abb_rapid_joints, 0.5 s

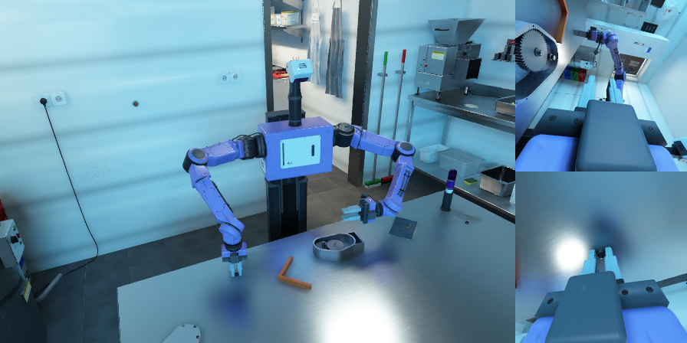R joints 110 61 41 92 -62 -69 51, 501 -397 16, 0 1 -100, -14 -99 -1, 17. L joints 67 59 88 101 17 -56 -11, 471 72 174, 1 -100 0, 0 0 100, 24. Torso joints 707. Base. Camera 1581 -510 964, -88 18 -43, 22 97 -5
T_ROB_R: MoveAbsJ [109.6,61.2,41.4,92.4,-61.5,-69.0,51.1], vmax, fine, tool0;
T_ROB_R: g_MoveTo 17.3;
T_ROB_L: MoveAbsJ [66.8,59.4,87.8,101.3,16.5,-56.2,-11.1], vmax, fine, tool0;
T_ROB_L: g_MoveTo 24.2;
Set_torso [706.5];
Set_base [0.0,0.0,0.0];

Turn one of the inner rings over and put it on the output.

T_ROB_R: g_MoveTo 12.6;
